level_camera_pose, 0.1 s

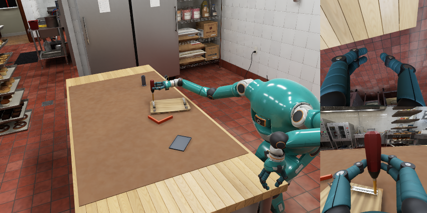R -115 767 1884, -96 1 -29, -29 -1 96, 24, tips 0 -21 145, 12 21 146, -12 20 147. L 430 838 832, 0 100 0, 100 0 6, 29, tips 0 24 145, 12 -22 146, -12 -23 146. Base. Camera 1669, -3 45 89, 100 7 0
R471692721404501471471499596024t500500500i500500500m500500500 L608709458500600500600500506029t500500500i500500500m500500500 B500500500

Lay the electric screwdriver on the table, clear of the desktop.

R471691721405501470469499595009t500524490i500482493m500480492 L608710458i500499500
